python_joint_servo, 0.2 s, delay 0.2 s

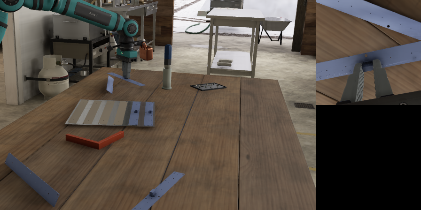R joints -32 21 88 0 71 -3, 732 416 57, 0 0 -100, -57 82 0, 17. Base. Camera 793 -1556 502, 5 96 -29, 100 -4 3
arm.servo_j([-0.554, 0.361, 1.540, 0.001, 1.233, -0.054])
arm.gripper.move(0.017)
base.move(0.000, 0.000, 0.000)

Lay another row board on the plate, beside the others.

arm.servo_j([-0.431, 0.255, 1.684, -0.006, 1.197, -0.001])
arm.gripper.move(0.000)
